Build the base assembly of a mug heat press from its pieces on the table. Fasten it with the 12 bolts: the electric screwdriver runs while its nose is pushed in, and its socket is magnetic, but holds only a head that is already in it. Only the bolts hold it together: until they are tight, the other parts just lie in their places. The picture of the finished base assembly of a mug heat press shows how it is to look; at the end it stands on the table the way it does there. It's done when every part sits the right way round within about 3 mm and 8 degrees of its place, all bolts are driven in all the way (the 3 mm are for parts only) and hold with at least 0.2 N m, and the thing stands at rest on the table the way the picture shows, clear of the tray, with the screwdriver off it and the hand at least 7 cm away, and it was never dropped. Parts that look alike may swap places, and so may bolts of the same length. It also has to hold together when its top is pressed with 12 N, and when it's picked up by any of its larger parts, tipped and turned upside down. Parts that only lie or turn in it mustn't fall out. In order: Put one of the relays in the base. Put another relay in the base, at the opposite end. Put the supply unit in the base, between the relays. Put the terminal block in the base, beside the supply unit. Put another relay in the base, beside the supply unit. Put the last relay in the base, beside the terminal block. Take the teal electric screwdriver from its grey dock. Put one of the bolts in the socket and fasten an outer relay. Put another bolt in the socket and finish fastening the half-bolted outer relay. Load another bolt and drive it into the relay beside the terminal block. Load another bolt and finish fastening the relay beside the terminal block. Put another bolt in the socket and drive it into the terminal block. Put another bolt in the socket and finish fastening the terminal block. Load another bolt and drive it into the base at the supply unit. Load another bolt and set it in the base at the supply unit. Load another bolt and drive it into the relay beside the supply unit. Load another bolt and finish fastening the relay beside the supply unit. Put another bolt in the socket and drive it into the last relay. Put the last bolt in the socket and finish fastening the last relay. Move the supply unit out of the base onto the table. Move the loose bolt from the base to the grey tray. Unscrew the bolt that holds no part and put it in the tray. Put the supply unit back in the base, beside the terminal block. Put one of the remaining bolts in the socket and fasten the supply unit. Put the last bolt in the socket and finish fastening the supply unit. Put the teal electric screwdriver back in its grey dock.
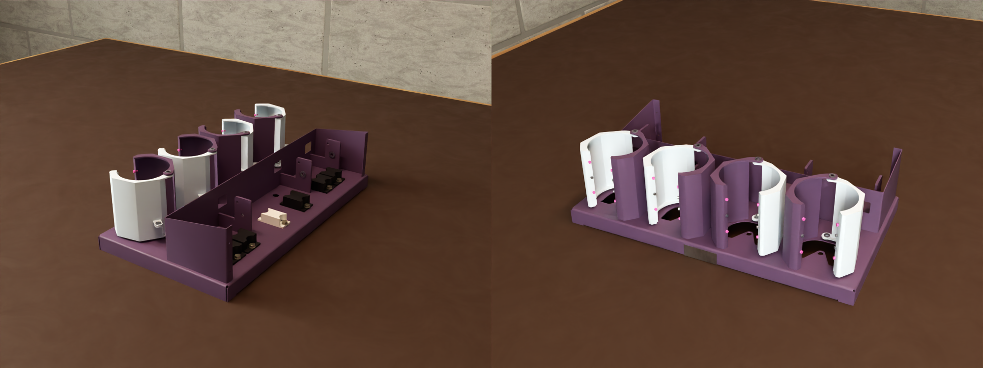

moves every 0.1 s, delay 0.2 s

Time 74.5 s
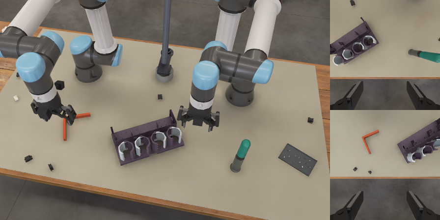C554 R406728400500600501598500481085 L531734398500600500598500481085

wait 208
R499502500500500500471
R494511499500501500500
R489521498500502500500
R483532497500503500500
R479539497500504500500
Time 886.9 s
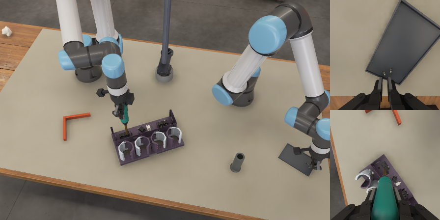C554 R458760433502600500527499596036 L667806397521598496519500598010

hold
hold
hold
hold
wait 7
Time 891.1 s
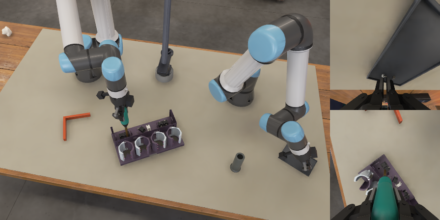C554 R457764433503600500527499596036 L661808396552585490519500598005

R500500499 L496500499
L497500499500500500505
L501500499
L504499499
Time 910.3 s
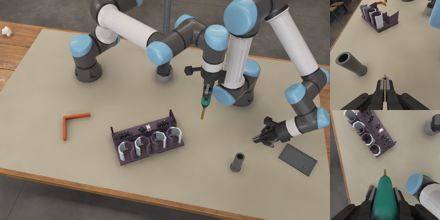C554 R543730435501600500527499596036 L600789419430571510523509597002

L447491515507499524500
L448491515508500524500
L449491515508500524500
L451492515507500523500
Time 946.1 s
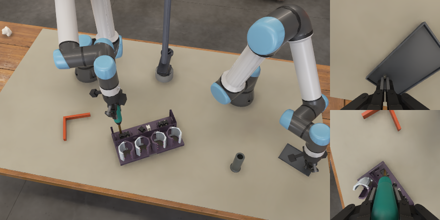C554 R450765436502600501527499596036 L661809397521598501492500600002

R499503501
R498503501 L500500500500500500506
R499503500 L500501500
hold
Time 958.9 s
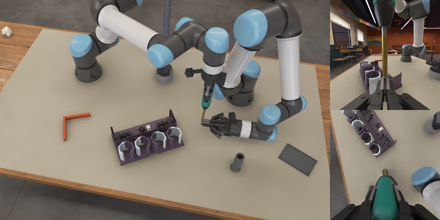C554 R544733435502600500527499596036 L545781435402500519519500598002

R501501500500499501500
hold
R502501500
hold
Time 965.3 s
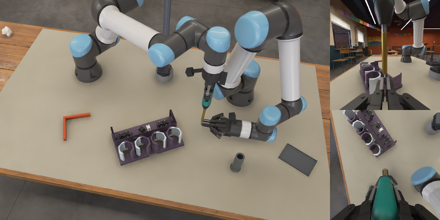C554 R544731435501600500527500596036 L545781435402499519519500598004

hold
hold
hold
hold
hold
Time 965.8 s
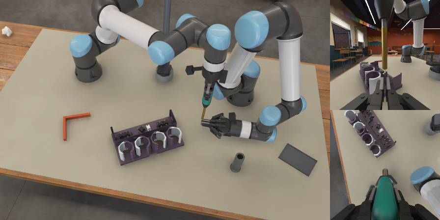C554 R544730435501600500527500596036 L545781435402499519519500598004

hold
hold
hold
hold
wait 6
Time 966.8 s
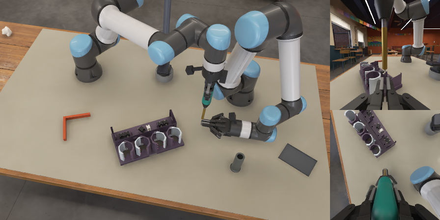C554 R544730435501600500527500596036 L545781435402499519519500598004

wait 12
R498498500 L503500500500500500506
R491495500 L513499497499500499500
R481493500 L520498495495501496530
R466497499 L516496493484502486500
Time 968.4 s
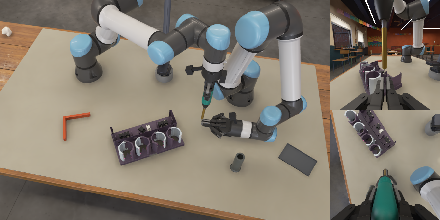C554 R543730435501600500527500596036 L546781435402499519519501598010

R455504498 L508494492474504477500
R450507497 L500493492469507471500
R449507497500500500500 L496492493469510470500
R449506498 L495491494469513469500
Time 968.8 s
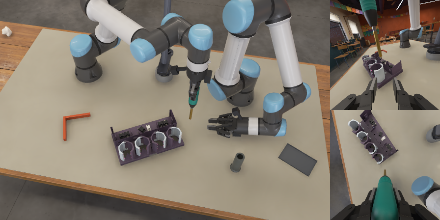C554 R527730434501600500527499596036 L552779432406528519526522594034

R450506498 L495491494471516468500
R450507497 L495491493473519468500
R450507497 L495490493475522468500
R451506498 L496490493479524467500
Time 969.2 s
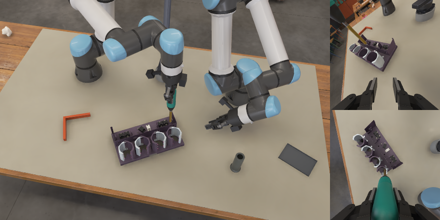C554 R505734433502600500527499596036 L550775429434573515559540570034

R450506498 L496490492482524468500
R450506497 L496490493486522472500
R450506497 L497492495491518477500
R450507497 L498494496494513483500
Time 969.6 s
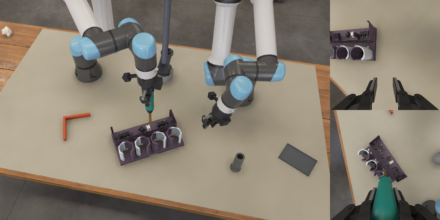C554 R483737432502600500527499596036 L549771425477597505592520533034

R452508497 L499497498497508489500
R454511498 L499499500
R461515498
R475522499
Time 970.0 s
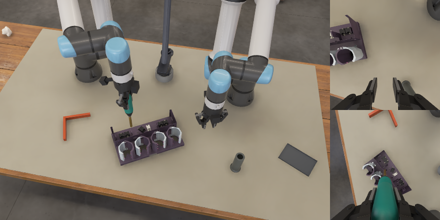C554 R462741431502600500527499596036 L548769424500600500599500516034

R487529499
R495531500
R499529500
R500521500
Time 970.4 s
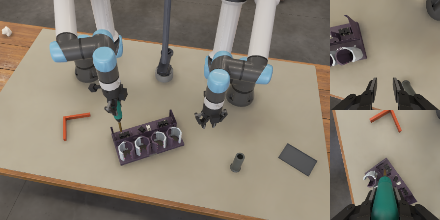C554 R452752431502600500527499596036 L548769424500600500599500516034

R501513501
R501504500
R500500500
hold
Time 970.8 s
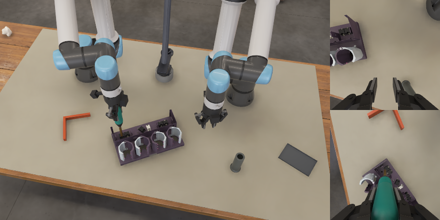C554 R452761431502600500527499596036 L548769424500600500599500516034

hold
hold
hold
hold
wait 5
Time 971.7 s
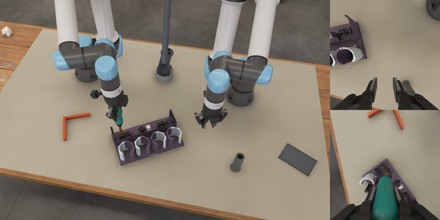C554 R452761431502600500527499596036 L548769424500600500599500516034

hold
hold
hold
hold
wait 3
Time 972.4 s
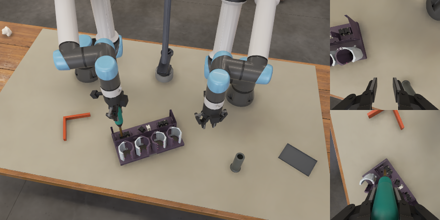C554 R452761431502600500527499596036 L548769424500600500599500516034

hold
hold
hold
hold
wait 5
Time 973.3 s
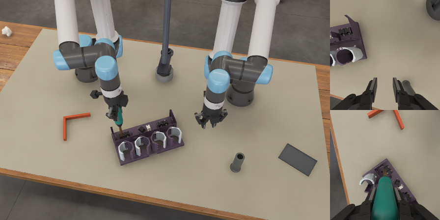C554 R452761431502600500527499596036 L548769424500600500599500516034

hold
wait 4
R500501500
R501503499
R501504499
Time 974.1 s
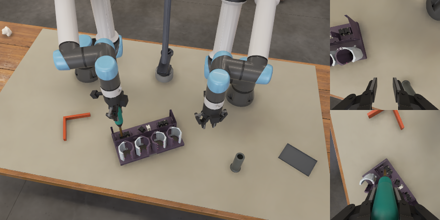C554 R452761431502600500527499596036 L548769424500600500599500516034

R500503499
R499502499
hold
R499500501
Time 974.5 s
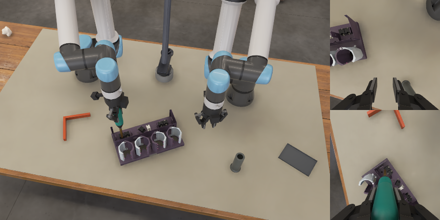C554 R452763431502600500527499596036 L548769424500600500599500516034

R500500502
R501500501
R502500500
R501500499
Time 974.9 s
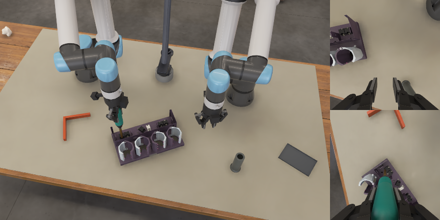C554 R452763431502600500527500596036 L548769424500600500599500516034

R499499498
R498499499
R499499501
hold
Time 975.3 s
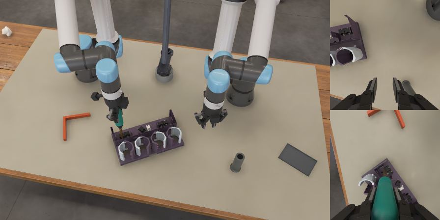C554 R452763431502600501527499596036 L548769424500600500599500516034

R501499501
hold
R501499499
R500499498
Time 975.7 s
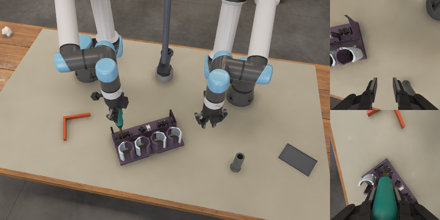C554 R452763431502600500527499596036 L548769424500600500599500516034

R498500499
hold
R500499501
hold
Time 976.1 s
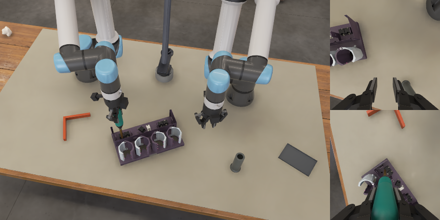C554 R452764431502600501527499596036 L548769424500600500599500516034

R500500500
hold
hold
hold
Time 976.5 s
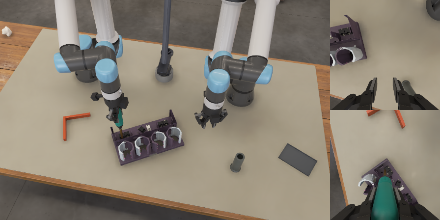C554 R452764431502600500527499596036 L548769424500600500599500516034

hold
hold
hold
hold
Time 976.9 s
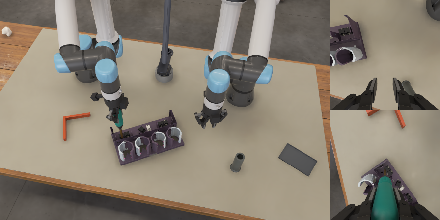C554 R452764431502600500527499596036 L548769424500600500599500516034

hold
hold
hold
hold
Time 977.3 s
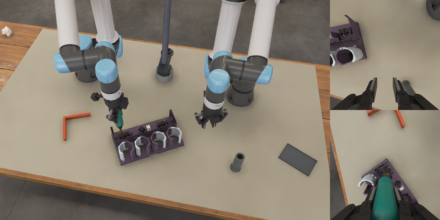C554 R452764431502600500527499596036 L548769424500600500599500516034

hold
hold
hold
hold
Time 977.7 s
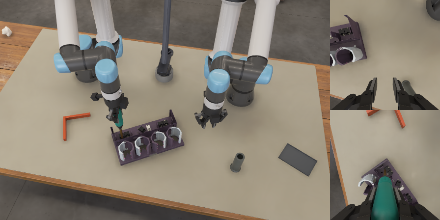C554 R452764431502600500527499596036 L548769424500600500599500516034

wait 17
R500499500
R500500500
R500501500
R500502500
R500502500
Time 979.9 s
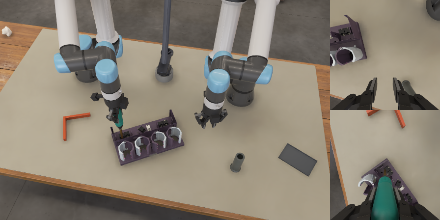C554 R452764431502600500527499596036 L548769424500600500599500516034

R500504500
R500505500
R501504500
hold
hold
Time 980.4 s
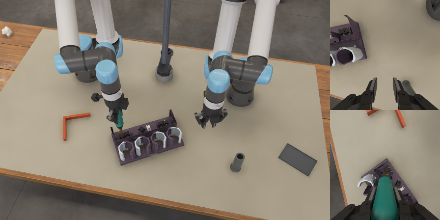C554 R452765431502600501527499596036 L548769424500600500599500516034

R500503501
R499503501
R499503501
R499503500
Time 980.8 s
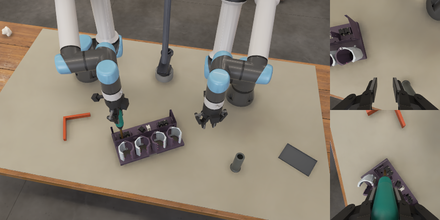C554 R452765431501600501527499596036 L548769424500600500599500516034

hold
R500504499
R501504500
hold
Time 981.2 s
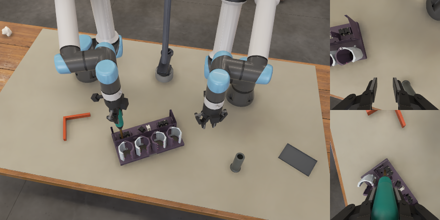C554 R452765431502600501527499596036 L548769424500600500599500516034

hold
hold
hold
hold
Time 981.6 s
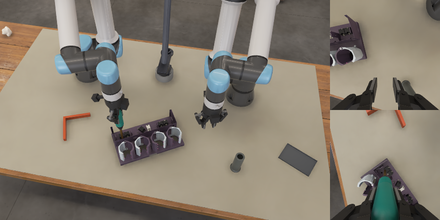C554 R452765431501600501527499596036 L548769424500600500599500516034

hold
hold
hold
hold
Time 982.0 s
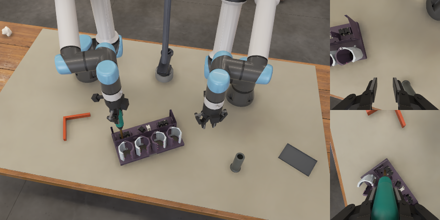C554 R452765431501600501527499596036 L548769424500600500599500516034

hold
hold
R499503500
hold
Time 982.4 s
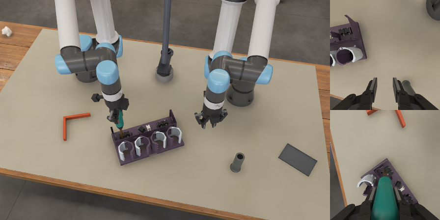C554 R452766431501600501527499596036 L548769424500600500599500516034

R500503500
hold
R500504501
hold
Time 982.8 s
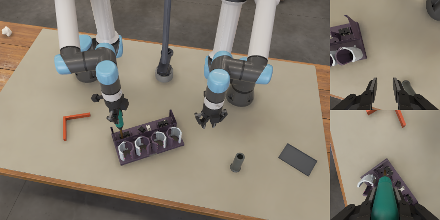C554 R452766431502600501527499596036 L548769424500600500599500516034

hold
hold
R500503500
hold
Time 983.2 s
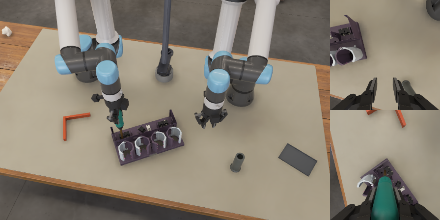C554 R452766431502600500527499596036 L548769424500600500599500516034

hold
hold
R500504500
hold
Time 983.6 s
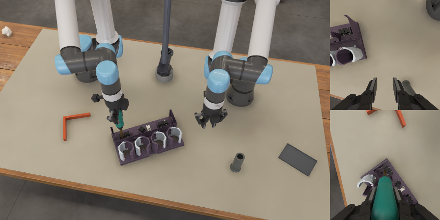C554 R452766431502600501527499596036 L548769424500600500599500516034

hold
hold
hold
hold
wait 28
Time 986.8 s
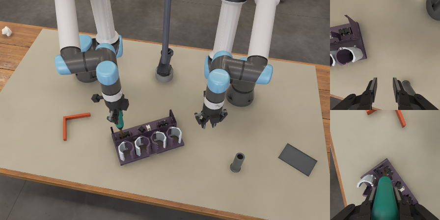C554 R452766431502600501527499596036 L548769424500600500599500516034

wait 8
L498500500
R500498501 L488502502500497500500
R500490501 L476505505500493500500
R500479500 L463507509500489500500
R499466500 L454509511500487500500
R498454500 L449510512500486500500
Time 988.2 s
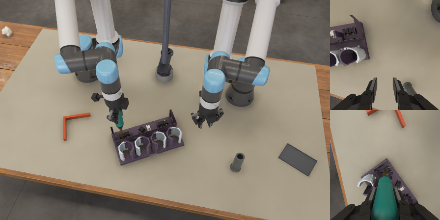C554 R452764431502600500527499596036 L542770425500600500598500521034

R493449501 L448510513499485501500
R477458505 L447510513500485501500
R460472509 L447510513500485501500
R451482512 L448510512500485501500
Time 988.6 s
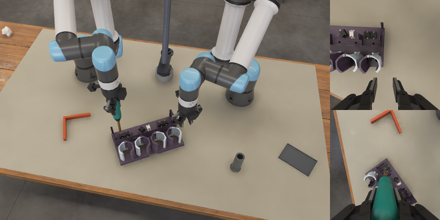C554 R451747431501600500527500596036 L521774430501600500591499541034

R448485512 L448509512500485502500
R446488512 L447509513500485502500
R447489512 L448510513500485501500
R454490510 L452512512500486501500
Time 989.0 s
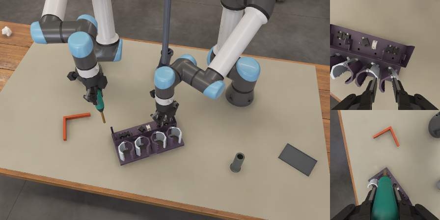C554 R431738436502600500527500596036 L499778436501600500580499560034

R463492508 L459515510500488502500
R473493505 L471522507500492502500
R483495503 L483526504500495501500
R491497502 L493523502
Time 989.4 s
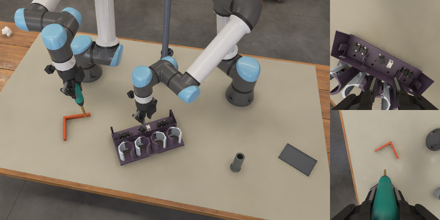C554 R411734440502600500527499596036 L478784441501600500566500576034

L498516500
L500508499
hold
L500500500
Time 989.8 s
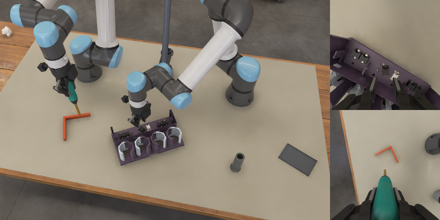C554 R407733441502600500527499596036 L473793443500600500562500578034

hold
hold
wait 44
L500501500500500500493
L500508501
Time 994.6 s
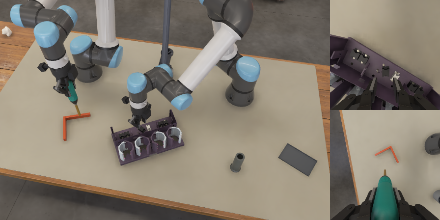C554 R407733441502600500527499596036 L474794443500600500562500578034

L500515501
L501516502
L501513501
L501511501
